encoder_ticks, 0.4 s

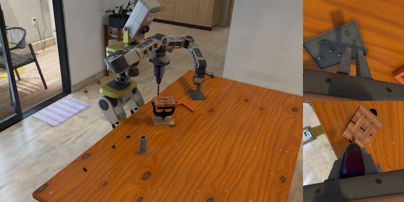R joints 116 47 -83 119 -61 103 -10, 327 -159 308, 0 1 -100, 100 -6 0, 32. L joints 88 57 -103 106 -95 76 54, 423 262 52, 0 0 -100, 7 -100 0, 12. Torso joints 348. Base. Camera 1086 -1568 993, -44 77 -47, 86 51 3
3372,2583,1104,3400,1354,3224,1931,32,3051,2699,876,3254,966,2918,2657,12,348,0,0,2048

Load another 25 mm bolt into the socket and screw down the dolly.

3365,2584,1101,3408,1348,3217,1935,22,3008,2688,863,3233,934,2875,2658,12,348,0,0,2048
